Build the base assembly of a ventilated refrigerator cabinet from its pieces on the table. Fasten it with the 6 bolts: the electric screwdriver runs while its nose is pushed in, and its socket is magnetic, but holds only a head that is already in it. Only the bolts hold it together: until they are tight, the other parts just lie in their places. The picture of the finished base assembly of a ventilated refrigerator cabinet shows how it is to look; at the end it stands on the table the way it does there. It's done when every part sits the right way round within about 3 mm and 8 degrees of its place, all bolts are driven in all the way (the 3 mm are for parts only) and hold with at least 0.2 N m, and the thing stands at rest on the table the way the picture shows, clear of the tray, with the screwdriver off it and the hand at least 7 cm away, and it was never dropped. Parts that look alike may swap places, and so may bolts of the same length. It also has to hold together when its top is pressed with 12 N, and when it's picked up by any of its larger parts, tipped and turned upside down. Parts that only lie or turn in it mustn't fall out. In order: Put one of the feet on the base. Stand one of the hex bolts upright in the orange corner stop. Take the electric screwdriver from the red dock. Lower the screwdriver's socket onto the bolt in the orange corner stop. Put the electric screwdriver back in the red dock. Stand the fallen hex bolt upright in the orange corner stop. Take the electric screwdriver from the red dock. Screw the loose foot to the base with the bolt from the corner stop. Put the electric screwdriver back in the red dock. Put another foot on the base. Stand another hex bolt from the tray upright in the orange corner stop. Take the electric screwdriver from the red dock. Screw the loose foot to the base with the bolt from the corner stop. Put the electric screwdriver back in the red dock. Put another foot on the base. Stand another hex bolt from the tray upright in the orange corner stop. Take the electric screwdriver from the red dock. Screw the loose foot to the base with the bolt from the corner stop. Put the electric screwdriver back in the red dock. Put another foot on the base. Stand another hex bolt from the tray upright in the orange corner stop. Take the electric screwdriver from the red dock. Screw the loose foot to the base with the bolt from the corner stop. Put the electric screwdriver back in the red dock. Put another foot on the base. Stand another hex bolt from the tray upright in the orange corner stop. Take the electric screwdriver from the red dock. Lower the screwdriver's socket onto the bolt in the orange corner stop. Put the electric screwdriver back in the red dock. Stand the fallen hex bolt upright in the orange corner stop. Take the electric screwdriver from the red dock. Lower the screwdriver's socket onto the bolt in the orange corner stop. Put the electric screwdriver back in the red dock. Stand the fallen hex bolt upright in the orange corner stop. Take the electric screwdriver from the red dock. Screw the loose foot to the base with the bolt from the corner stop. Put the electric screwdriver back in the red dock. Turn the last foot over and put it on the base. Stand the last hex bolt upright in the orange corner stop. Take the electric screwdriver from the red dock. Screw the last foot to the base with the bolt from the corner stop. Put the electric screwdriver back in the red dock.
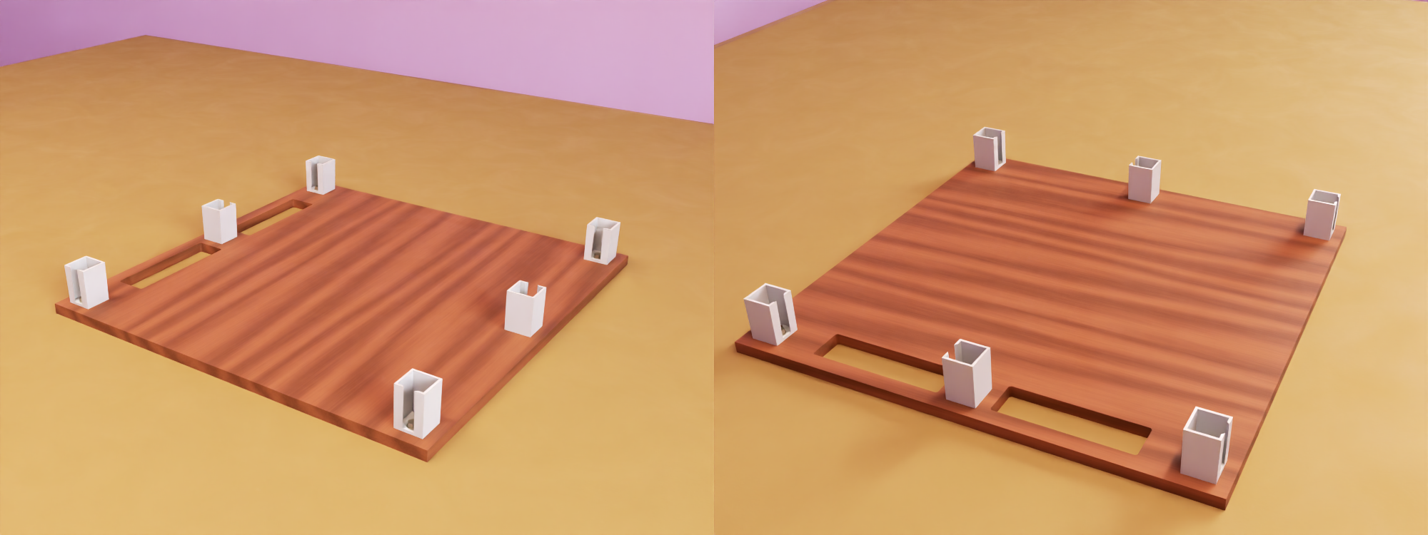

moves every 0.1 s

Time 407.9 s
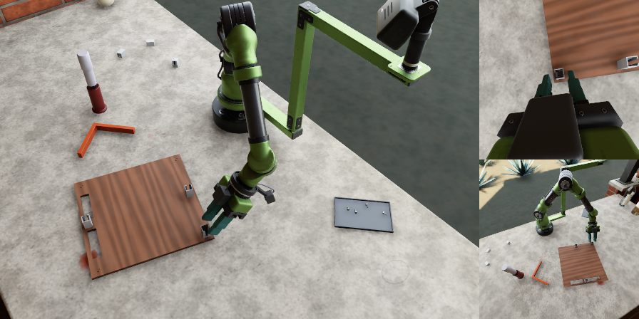C547 R479731408445580478462499593034e496628471

R522480501504492499500
R532483499507487498500
R539487498510483497500
R545491498511480496500
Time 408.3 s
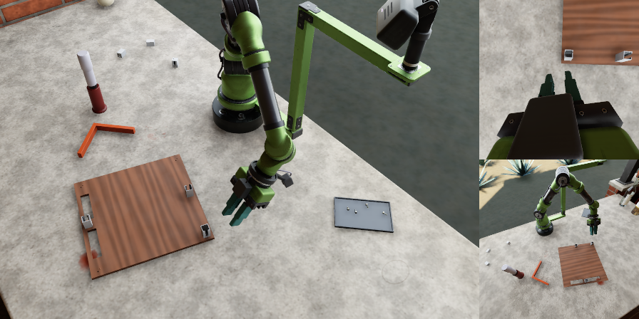C547 R493724408452585476443491582024e498625476

R548493498512478496500
R549494499512477496500
R550496501511476496500
R550498502511476497500
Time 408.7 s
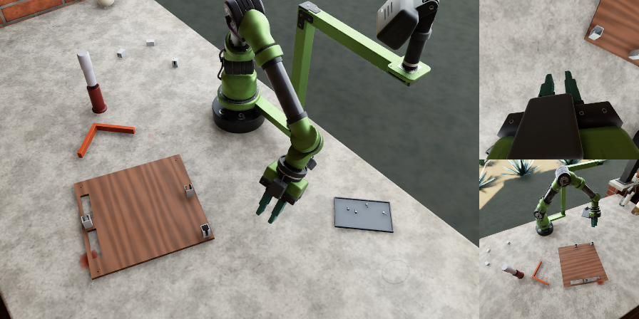C547 R515722408465591477418482555024e500625475

R550499503511476497500
R550500505510475496500e503509489
R550501506510475497500e500512485
R550502506509476497500
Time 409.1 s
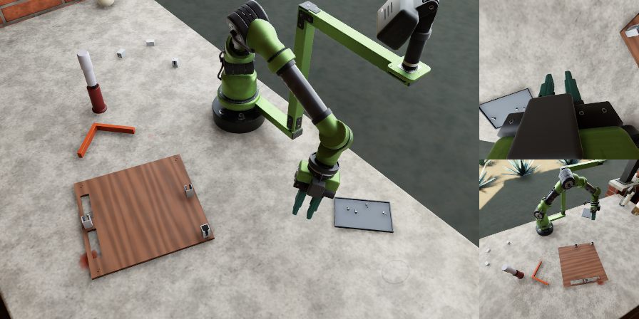C547 R537722410477595481404480518024e502629471

R550504508509476497500e506516483
R550505510509475497500e505520481
R550506511508475496500e506523480
R550508512508475496500e509526479
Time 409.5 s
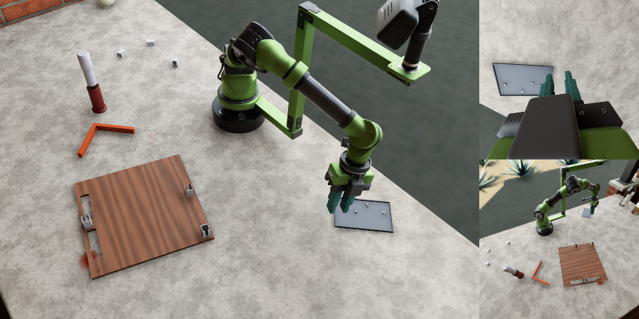C547 R559724415488598487403485479024e505637463

R550509513508475496500e511531478
R549509514508475496500e513534479
R546511515507476496500e516532483
R541514515506478496500e517531487
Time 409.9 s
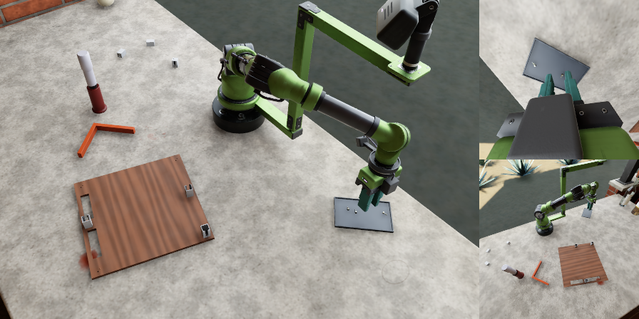C547 R580729421496600495417494444024e512651454

R535516513505482496500e515530489
R524516509503488497500e511527491
R514515506502492498500
R507512503e502515495
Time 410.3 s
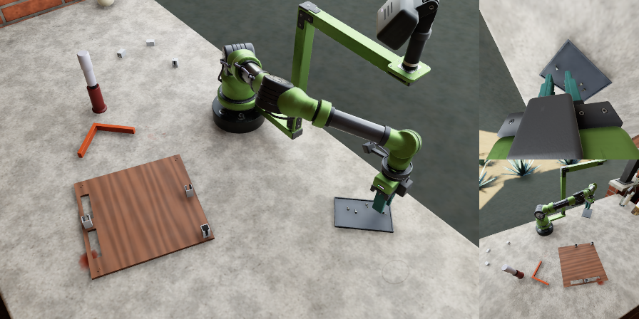C547 R589735425500600500428500430024e517662451

R502508501
R500504500
hold
hold
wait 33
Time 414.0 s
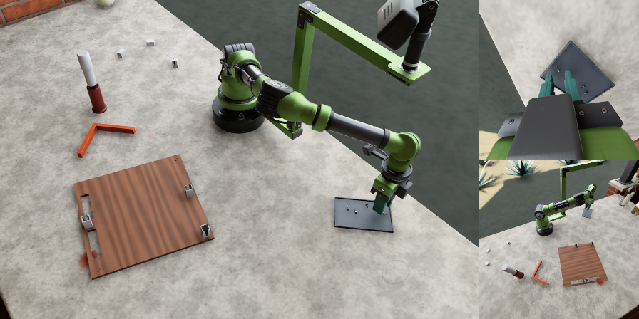C547 R590737425500600500428500431024e517665450

R500501500500498500497
R500501499500496500500
R499502499500492500500
R499504499500488500500
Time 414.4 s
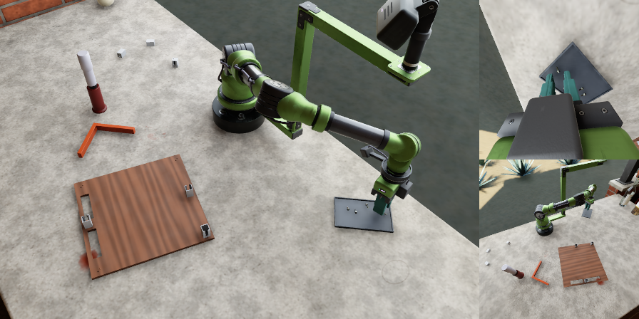C547 R589738425500600500435500424021e517665450

R499505499500486500497
R499505499500488500500
R499505500500492500497e498506498
R499505500500496500500
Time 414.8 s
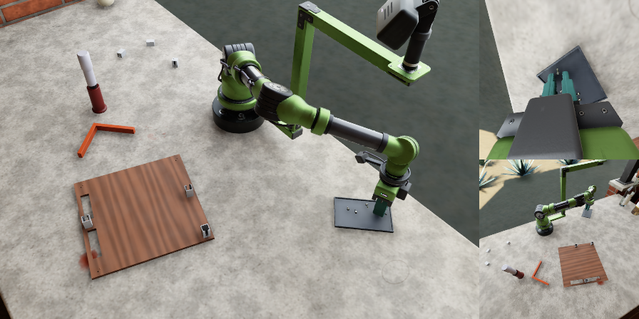C547 R589740425500600500447500415015e517667449

R500505500500499500497
hold
R500502500
hold
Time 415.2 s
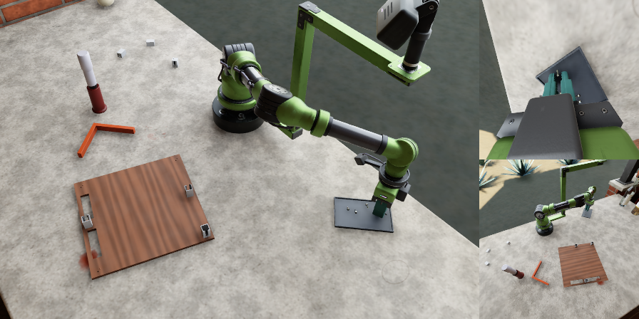C547 R589741425500600500447500415012e516668449

hold
R500500500
R500500500500500500503
hold
R500500500500500500497
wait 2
R500500500500500500497
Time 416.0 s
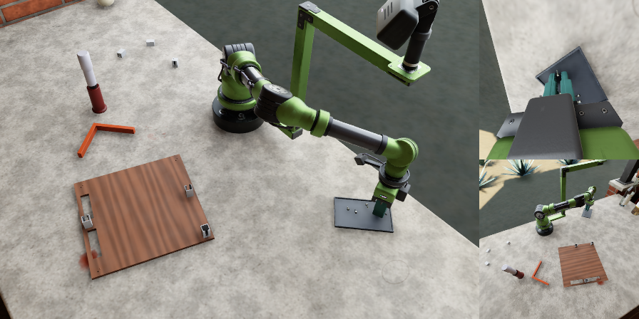C547 R589741425500600500447500415008e516668449

R500500500500500500497
hold
hold
R500500500500500500497
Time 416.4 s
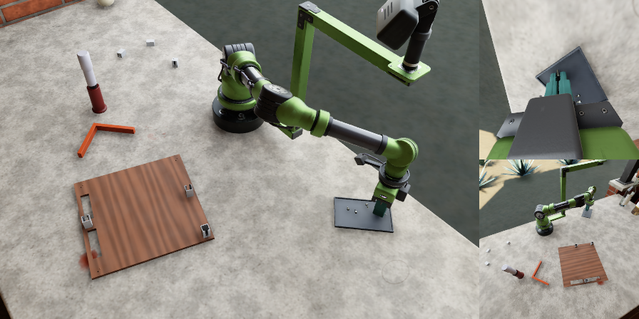C547 R589741425500600500447500415006e516668449

hold
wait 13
R500498500
R500495500
R496491500
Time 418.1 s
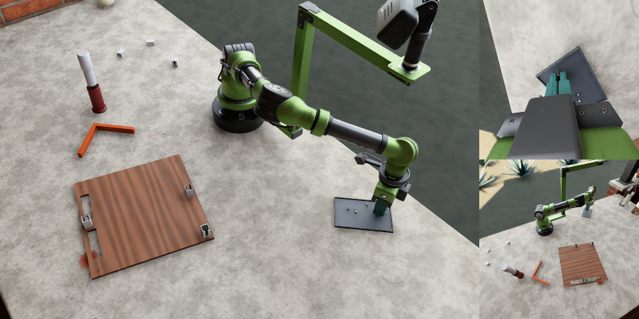C547 R589740425500600500447500415006e516667449

R490488500501500501500
R480486499502500502500
R469486498503501504500
R458487500504501505500
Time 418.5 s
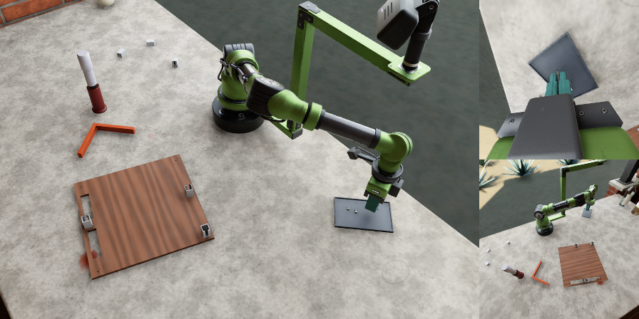C547 R580734424497600502447500415006e510662449

R451489502505502506500e467487501
R448491503505502506500
R446492503505501506500
R445492504506501507500
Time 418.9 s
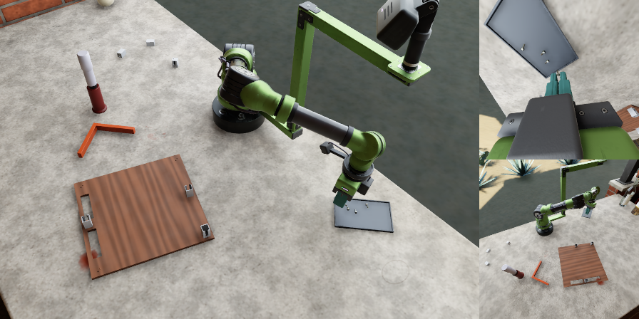C547 R558730425489599509445502417006e495655451

R446492505506502507500
R447492506505502507500e470487510
R447492508505502507500
R447492509506501507500
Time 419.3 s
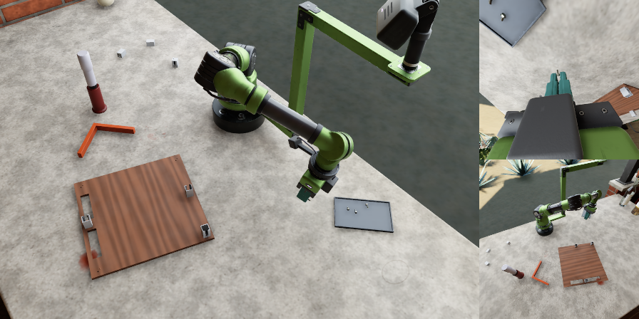C547 R535727428480596517442502418006e482649456

R447493509506501507500
R447494510505502508500e478487516
R446494512505502508500
R446494513506501508500
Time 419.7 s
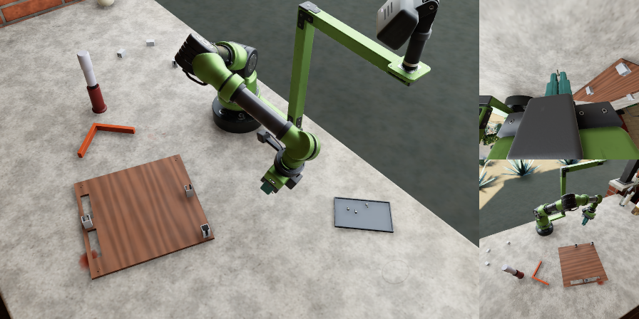C547 R511724432470592525440502420006e472643463

R447495514506501508500
R448496515506501508500e484489518
R448496516506501507500
R448497517506502508500
